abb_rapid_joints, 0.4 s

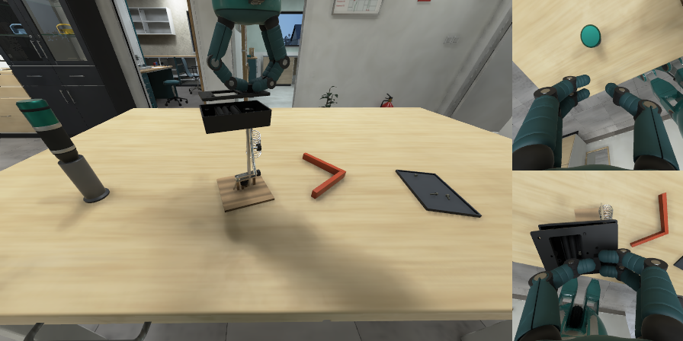R joints 100 29 -70 76 91 -93 140, 502 11 224, 0 0 -100, 32 -95 0, 3, tips 0 -11 129, 12 9 130, -12 9 131. L joints 119 94 -108 105 -71 80 -90, 427 394 268, 0 0 -100, -50 -87 0, 22, tips 0 20 145, 12 -19 146, -12 -19 147. Torso joints 472. Base. Head 0 35. Camera 196 0 279, 82 0 -58, 0 -100 0
T_ROB_R: MoveAbsJ [100.2,29.0,-70.1,76.2,91.1,-93.4,139.5], vmax, fine, tool0;
T_ROB_R: g_MoveTo 3.0;
T_ROB_R: Set_thumb [0.0,-10.9,129.5];
T_ROB_R: Set_index [11.5,9.2,130.5];
T_ROB_R: Set_middle [-11.5,9.3,130.5];
T_ROB_L: MoveAbsJ [119.1,93.8,-107.9,104.9,-71.2,80.3,-90.1], vmax, fine, tool0;
T_ROB_L: g_MoveTo 21.9;
T_ROB_L: Set_thumb [0.0,20.1,145.4];
T_ROB_L: Set_index [11.5,-18.7,146.4];
T_ROB_L: Set_middle [-11.5,-19.1,146.7];
Set_torso [471.6];
Set_base [0.0,0.0,0.0];
Set_head [0.1,35.1];

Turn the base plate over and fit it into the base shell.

T_ROB_R: MoveAbsJ [98.5,29.6,-70.7,79.3,88.5,-90.8,143.3], vmax, fine, tool0;
T_ROB_R: g_MoveTo 0.0;
T_ROB_R: Set_thumb [0.0,-5.8,127.1];
T_ROB_R: Set_index [11.5,4.7,127.2];
T_ROB_R: Set_middle [-11.5,4.3,128.2];
T_ROB_L: g_MoveTo 21.8;
T_ROB_L: Set_thumb [0.0,20.2,145.4];
T_ROB_L: Set_index [11.5,-19.2,146.3];
T_ROB_L: Set_middle [-11.5,-19.2,146.7];
Set_base [0.0,-0.1,0.0];
